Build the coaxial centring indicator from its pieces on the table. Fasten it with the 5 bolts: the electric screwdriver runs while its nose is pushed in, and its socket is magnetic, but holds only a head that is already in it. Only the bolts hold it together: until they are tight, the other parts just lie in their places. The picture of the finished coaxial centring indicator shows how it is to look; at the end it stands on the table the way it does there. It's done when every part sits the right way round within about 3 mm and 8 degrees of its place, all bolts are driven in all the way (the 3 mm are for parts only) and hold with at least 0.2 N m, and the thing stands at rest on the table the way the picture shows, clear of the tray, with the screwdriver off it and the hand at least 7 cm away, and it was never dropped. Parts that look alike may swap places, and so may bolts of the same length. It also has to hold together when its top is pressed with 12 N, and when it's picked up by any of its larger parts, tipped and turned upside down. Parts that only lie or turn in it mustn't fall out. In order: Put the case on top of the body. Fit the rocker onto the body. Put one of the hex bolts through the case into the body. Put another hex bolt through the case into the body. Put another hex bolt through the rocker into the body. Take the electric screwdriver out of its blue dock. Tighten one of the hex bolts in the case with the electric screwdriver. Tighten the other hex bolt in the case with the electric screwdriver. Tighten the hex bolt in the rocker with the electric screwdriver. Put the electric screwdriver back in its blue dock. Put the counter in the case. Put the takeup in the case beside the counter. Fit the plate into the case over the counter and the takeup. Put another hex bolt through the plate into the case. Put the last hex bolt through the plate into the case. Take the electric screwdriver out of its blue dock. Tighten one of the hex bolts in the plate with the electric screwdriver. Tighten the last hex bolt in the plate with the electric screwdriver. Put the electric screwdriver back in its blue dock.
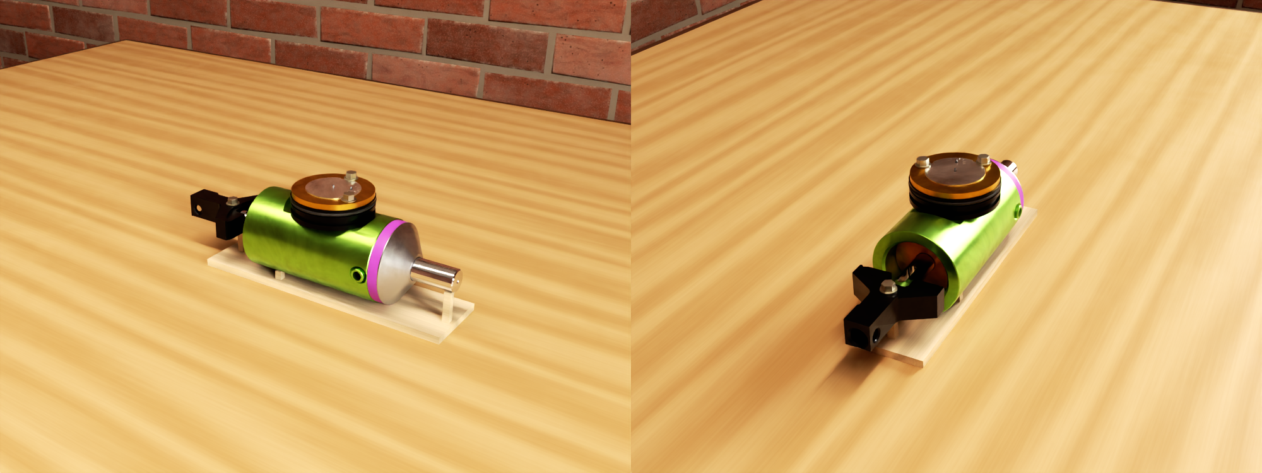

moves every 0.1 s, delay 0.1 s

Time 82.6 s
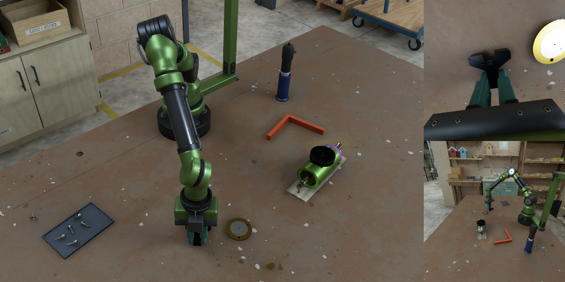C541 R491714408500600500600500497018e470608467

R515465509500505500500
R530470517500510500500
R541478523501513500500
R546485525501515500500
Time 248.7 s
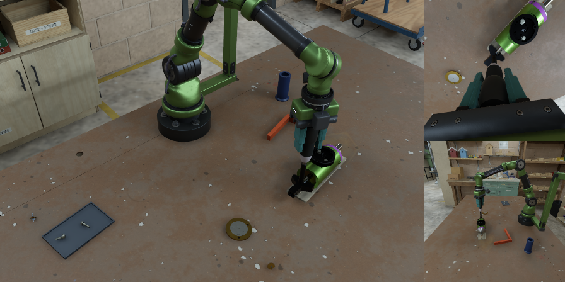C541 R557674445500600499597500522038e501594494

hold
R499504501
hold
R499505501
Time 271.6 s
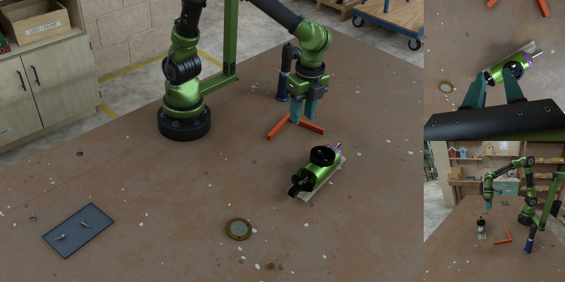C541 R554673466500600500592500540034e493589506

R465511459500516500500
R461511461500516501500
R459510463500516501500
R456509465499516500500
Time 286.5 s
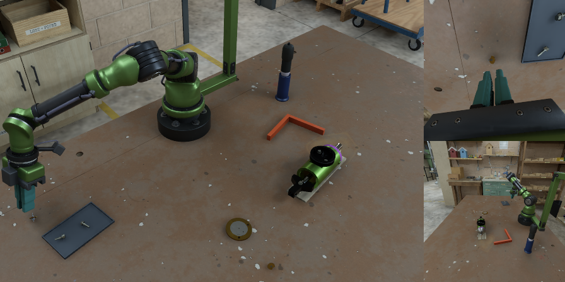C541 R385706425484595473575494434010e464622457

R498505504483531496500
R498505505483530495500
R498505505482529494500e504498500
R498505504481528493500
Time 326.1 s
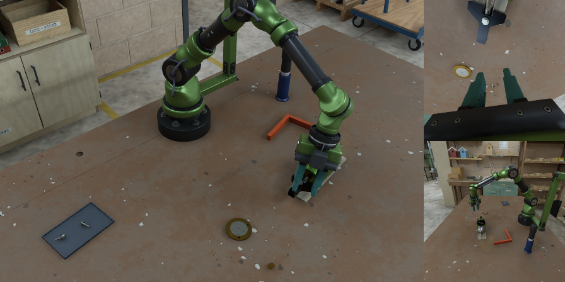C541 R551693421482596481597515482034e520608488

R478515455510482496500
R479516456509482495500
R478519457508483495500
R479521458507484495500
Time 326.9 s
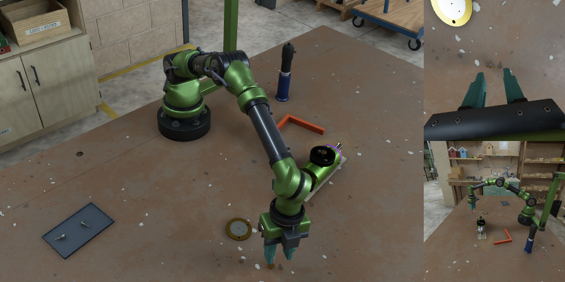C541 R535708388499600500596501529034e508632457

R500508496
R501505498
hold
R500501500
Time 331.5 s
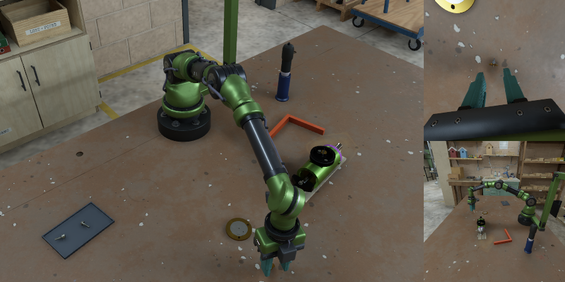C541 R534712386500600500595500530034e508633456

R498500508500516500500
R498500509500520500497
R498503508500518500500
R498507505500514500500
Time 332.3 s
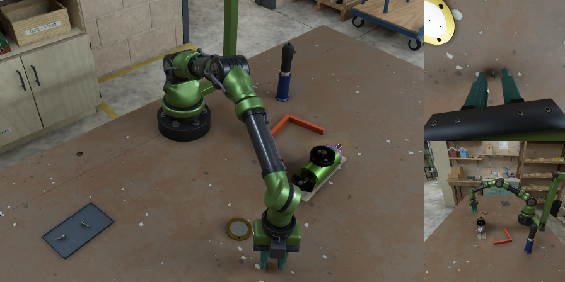C541 R533715390500600500600500496025e509630459

R500503500
R500502500500499500497
hold
R500500500500500500497
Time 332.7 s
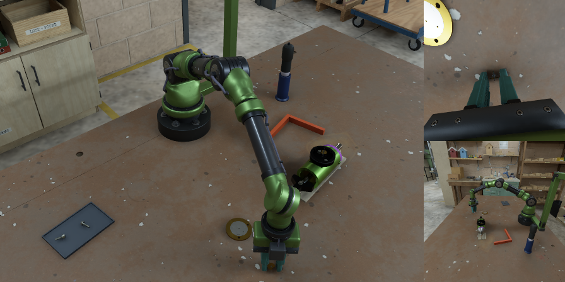C541 R533716390500600500600500496022e509630459

hold
R500500500500500500497
hold
hold
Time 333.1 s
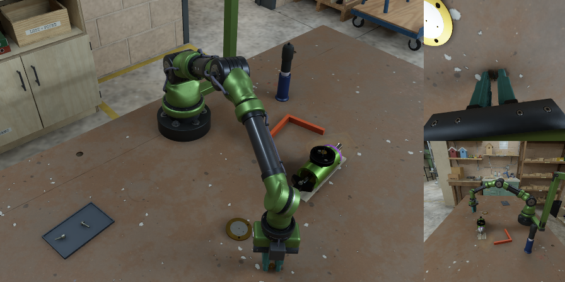C541 R533716390500600500600500496017e509630459

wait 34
R500501498
R500501497
R500501495
R499501494
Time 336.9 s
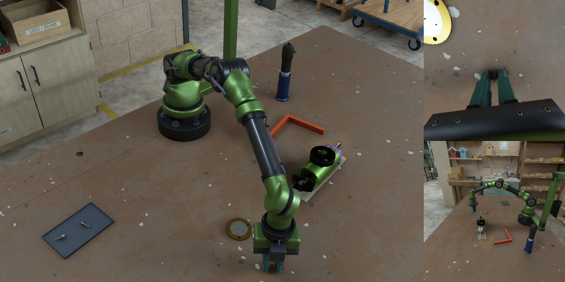C541 R533716389500600500600500496017e509632458

R499502494
R499502494
R499503495
R500503496
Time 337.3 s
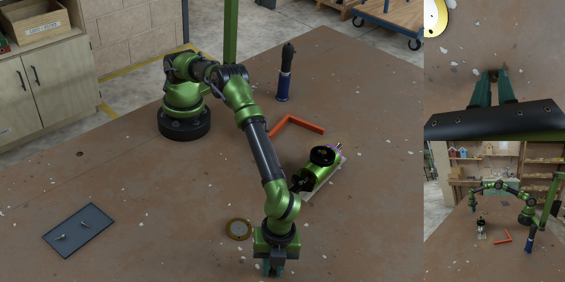C541 R533717387500600500600500496017e509635456

R500502497
R501500498500500500510
hold
hold
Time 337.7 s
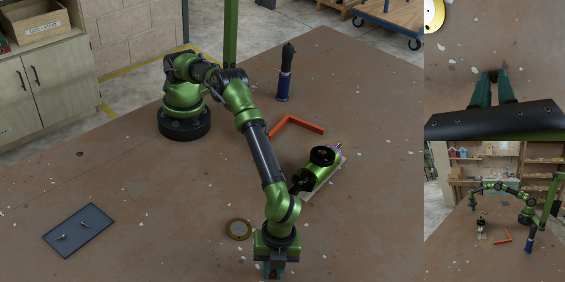C541 R533718386500600500600500496017e509636456

R500500500
hold
hold
hold
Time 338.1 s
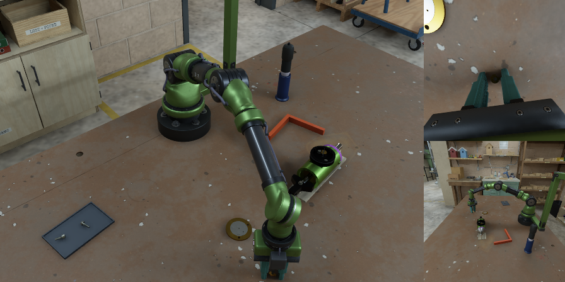C541 R533718386500600500600500496027e509636456

hold
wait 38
R500499500
R500493500
R500487500499499501482
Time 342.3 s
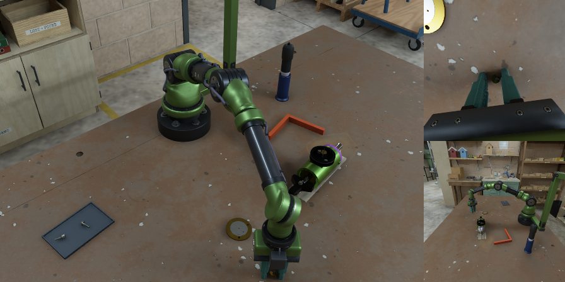C541 R533716386500600500600500496027e509636456

R502487499495495505500
R504491499490490510500
R505494499486486514500
R504495498485484517500
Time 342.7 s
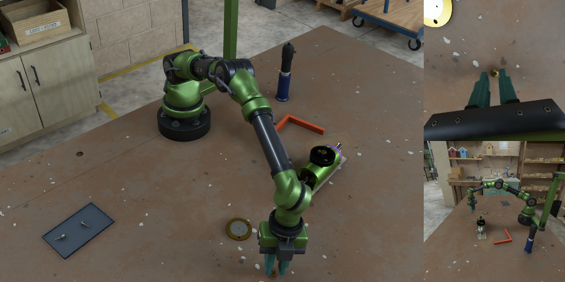C541 R534712386488598486599513508008e514630461

R505496498485483520500
R505496498486484521500
R505497499488486519500
R504498499490489516500
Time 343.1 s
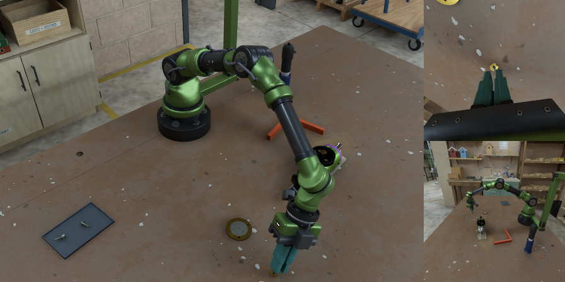C541 R536711385467587462587543524008e525629471

R503500499493493512500
R502502499496496507500
R501503500499498504500
R500503500500499502500
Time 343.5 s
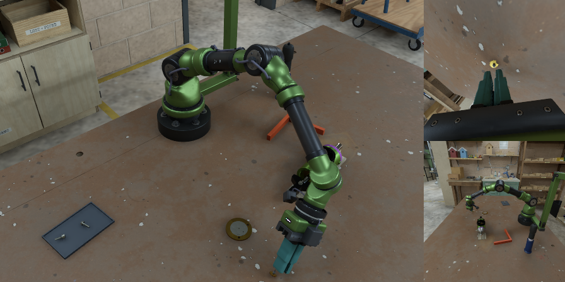C541 R537711384460579454579555527008e530631474

R501503500
R500502500
hold
hold
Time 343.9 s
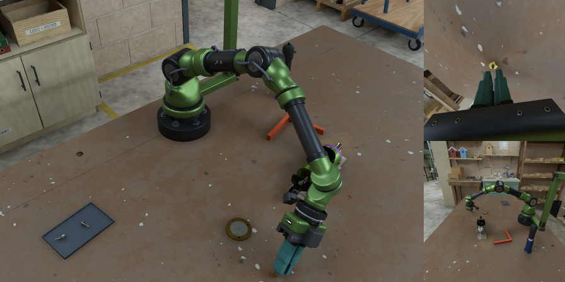C541 R537712384460579454578556527008e531632474

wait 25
R499501499500500499500
R499502498501501498500
R498503498502501498500
R498504499
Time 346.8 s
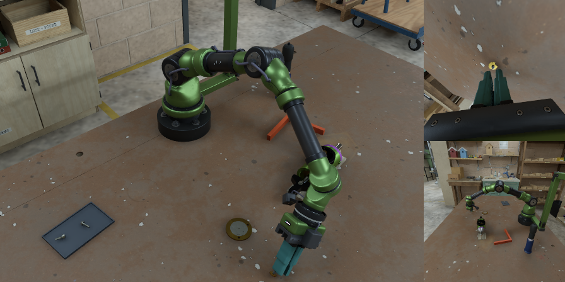C541 R537713384461581455580554528008e530632473

R498503499
R499502500
hold
hold
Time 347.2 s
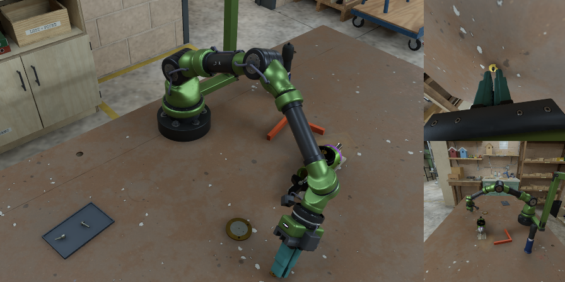C541 R536714384461581456580553528008e529632472

R500500500500500500492
hold
hold
hold
hold
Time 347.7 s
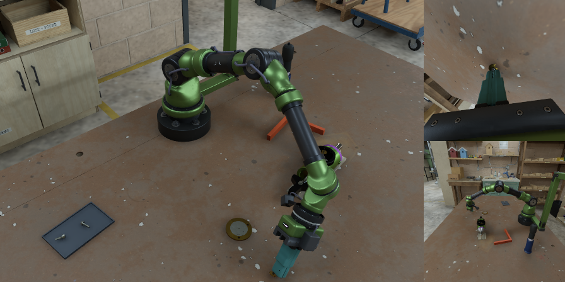C541 R536714384461581456580553528000e529632472

hold
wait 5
R501497500
R501494500
R500492500
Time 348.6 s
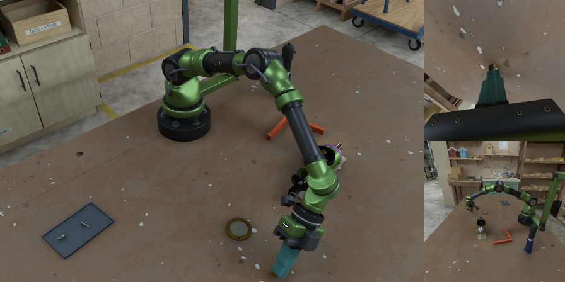C541 R537713384461581456580553528000e529632473

R500492500
R500493499
R500496499
hold
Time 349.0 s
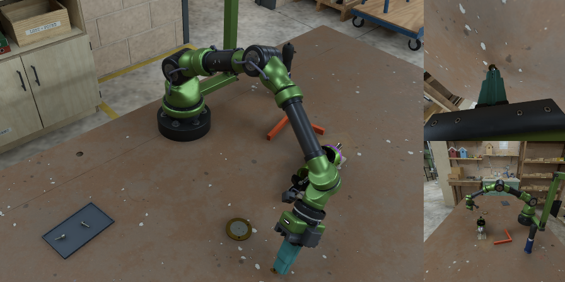C541 R537710384461581456580553528000e529631473

hold
hold
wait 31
R500495501500501499500
R502487503
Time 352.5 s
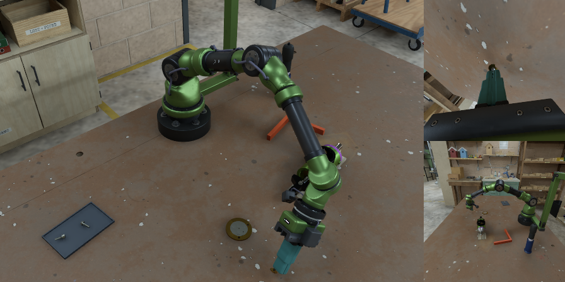C541 R536709384461581456580553527000e529630473

R505481510499505497500
R509477520498510493500
R513476531498515490500
R517476540498519487500
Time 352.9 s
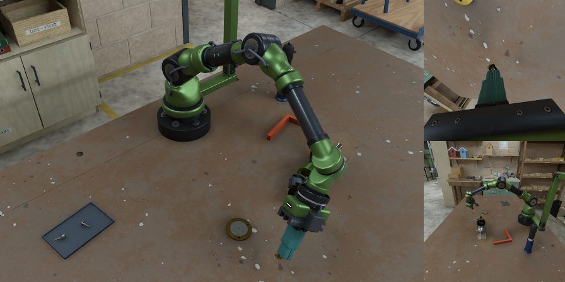C541 R540700392463583459588546515000e528622479

R519479545498522486500
R520482547498524486500
R522485547499525487500
R523487548499526487500
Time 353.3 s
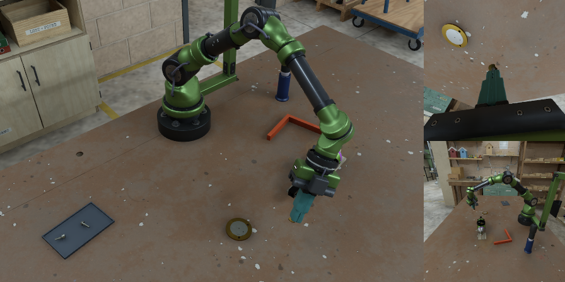C541 R549692411469589468595527483000e528613491

R522489549499526488500
R522492551500526488500
R522495551500527489500
R521497550501528490500
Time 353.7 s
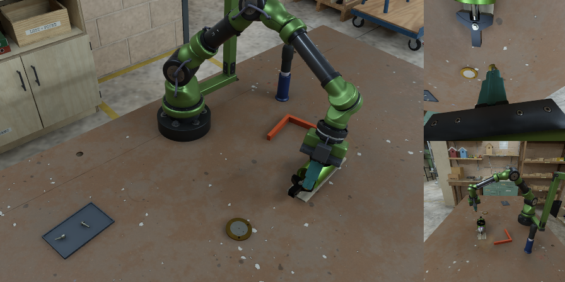C541 R558688432475594478584510447000e527607502

R522499549501528490500
R522501548501528491500
R520505544502525492500
R517510538502522494500
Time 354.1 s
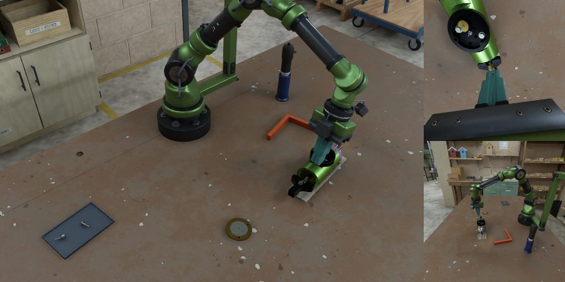C541 R568689452481597488558501418000e527605510

R512511527501516496500
R506510516501509498500
R502508506
R501506502500501499500
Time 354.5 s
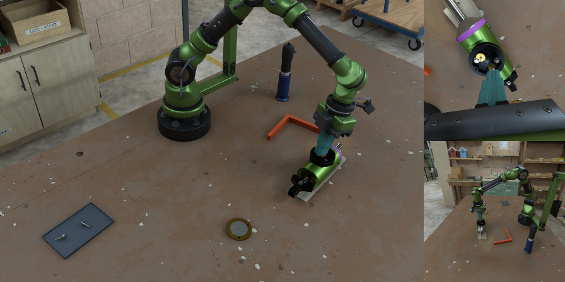C541 R571693460483598492544501410000e529605513

R500503500
R500501499
R500501499
hold
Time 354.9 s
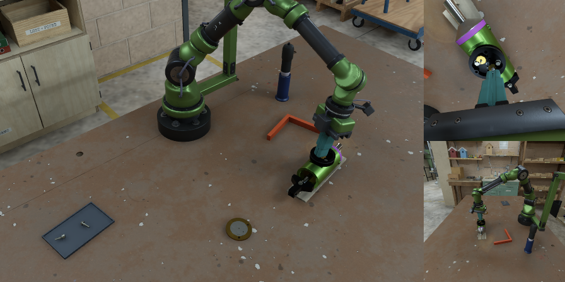C541 R571694460484598492544500410000e529605513

hold
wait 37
R500501500
R500503500500499499500
R500504500
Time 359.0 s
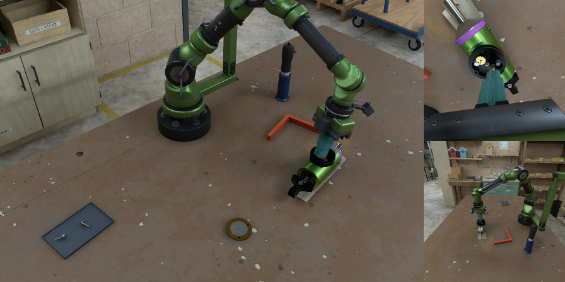C541 R571695460484598492544500410000e529605513

R500503500
R500503500
R500503500
hold
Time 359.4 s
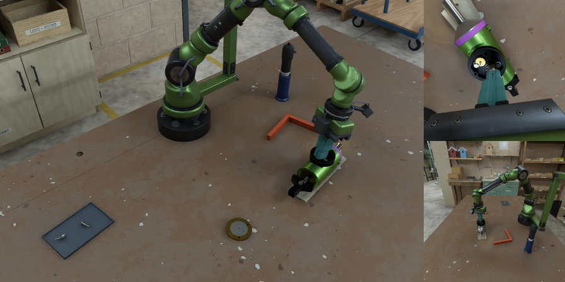C541 R571696460485599492545500411000e529606513

hold
hold
R500500500
hold
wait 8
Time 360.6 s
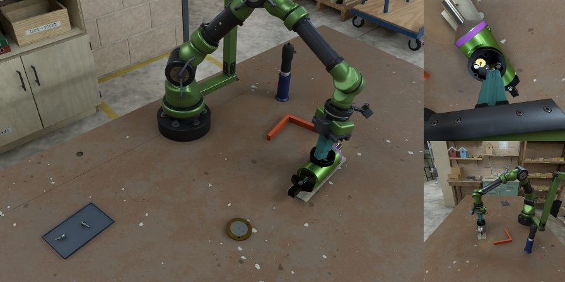C541 R571696460485598492545500411000e529606513

hold
hold
hold
R500500500500500500514
R500500500500500500507
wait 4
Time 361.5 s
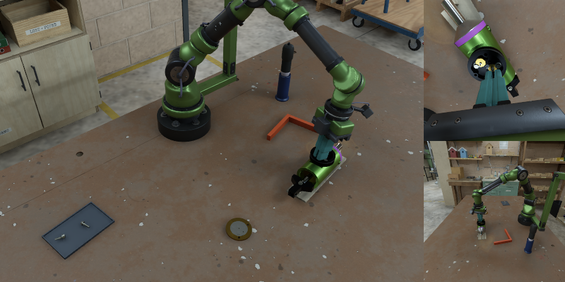C541 R571696460485598492545500411004e529606513

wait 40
R500498500
R500493500
R497490500501500498540
R490493502503500494540
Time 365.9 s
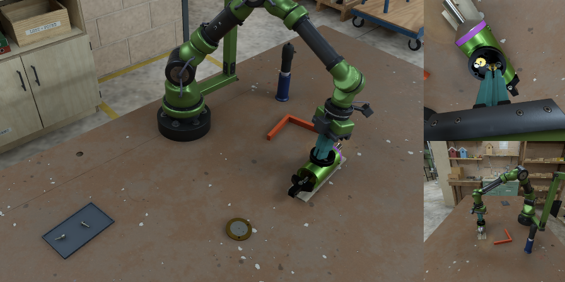C541 R571694460485599492545500411004e528604513

R484499503505500491540
R485502503505500491540
R488503502504500493540
R493502502502500496533
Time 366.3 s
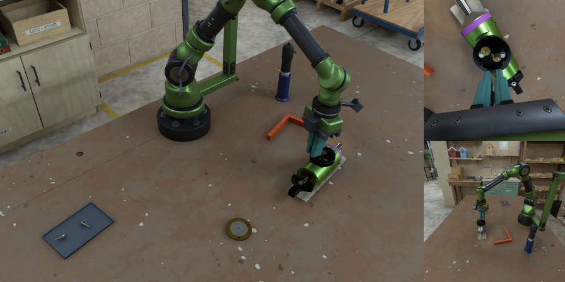C541 R565694462497600498545500411024e519599512

R496501501501500498500
R498501501
R498500500501500500500
R499500500
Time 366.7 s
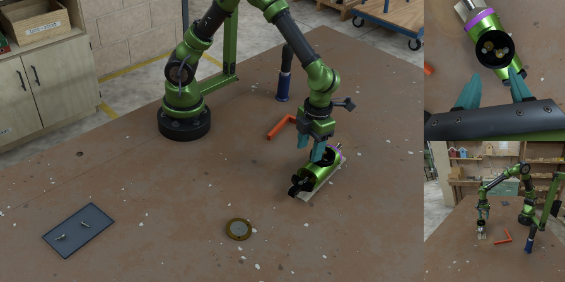C541 R564694462500600500545500411050e518598511

hold
hold
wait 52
R498497498500502500528
R495491495500504500500
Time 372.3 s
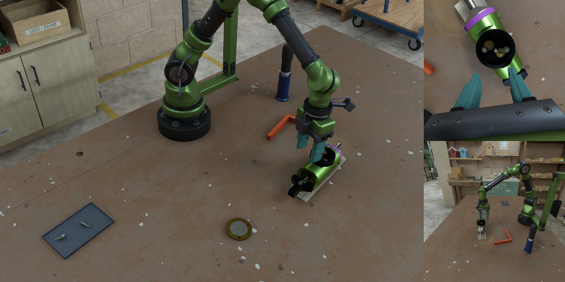C541 R563694462499600500545501411050e518598511

R487488487500510500500
R476489478500518500500
R467494470500525500500
R463500464500529500500
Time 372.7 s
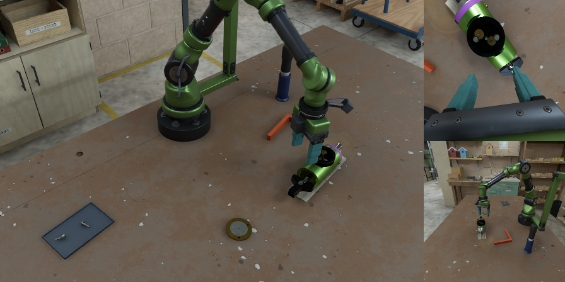C541 R556690455500600500526500404078e515596509

R461506462500531500500
R460508462500531500500
R459510462499531500500
R460512463499530500500
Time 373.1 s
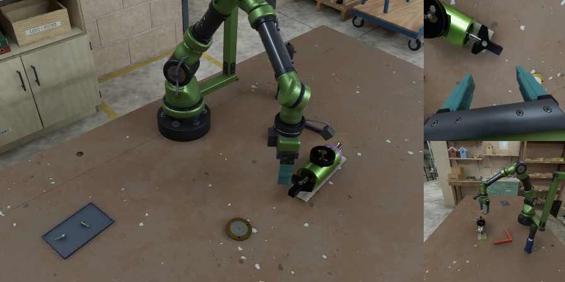C541 R539692439500600501481501402078e516599502

R461516464500529500500
R463520464500529500500
R467524467500526500500
R472526472499521501500
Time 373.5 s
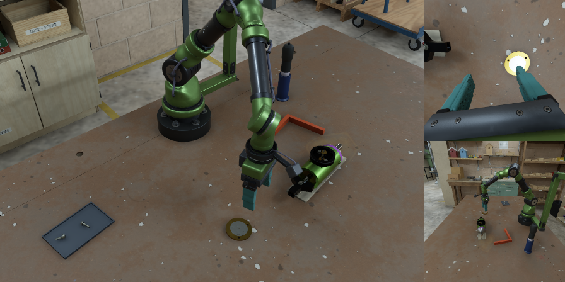C541 R523700424500600501442501419078e519606490

R480524480499515501500
R490519490499508500500
R497513497500503500500
R500508500500501500500
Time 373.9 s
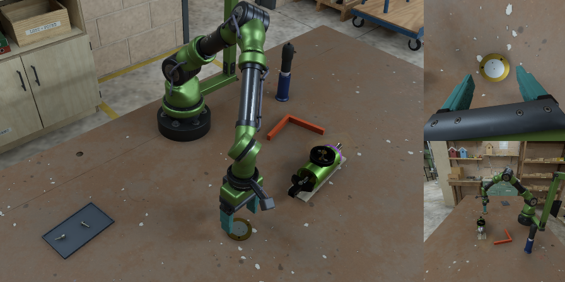C541 R516709417500600500427500431078e521612483

R501504501
R501503501
hold
hold
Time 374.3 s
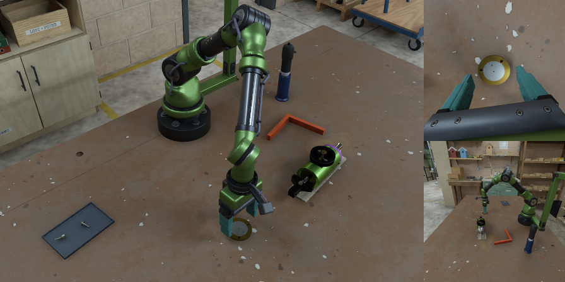C541 R516711417500600501427500432078e521612482

hold
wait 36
R500501500
R500506500
R500511500500499500500
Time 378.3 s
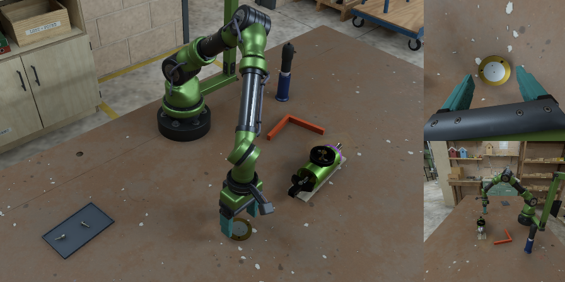C541 R516712417500600500427500432078e522613482

R500512500
R500510501
R500507500
R500504500
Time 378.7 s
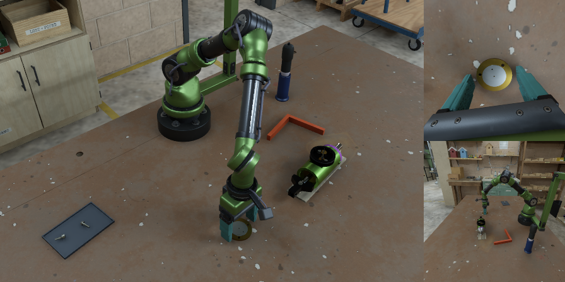C541 R516716417500600500428500431078e522615481

R500502500
R500502500
hold
hold
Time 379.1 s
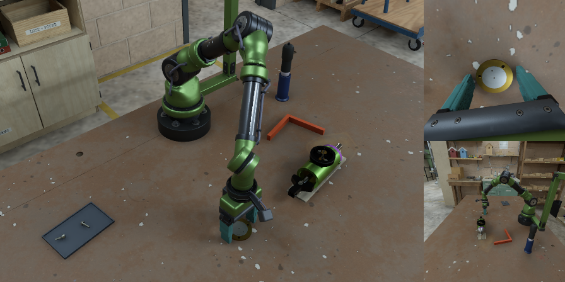C541 R516717417500600500428500431078e523615480

R500500500500500500497
hold
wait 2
R500500500500500500497
hold
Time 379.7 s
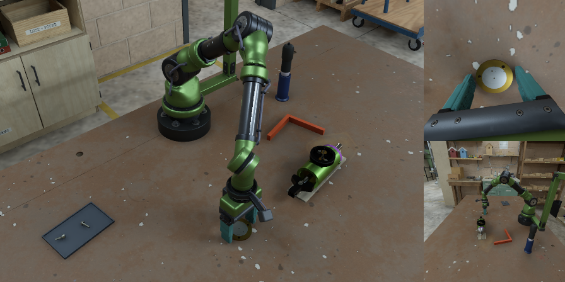C541 R516717417500600500428500431071e523615480

R500500500500500500497
hold
R500500500500500500497
hold
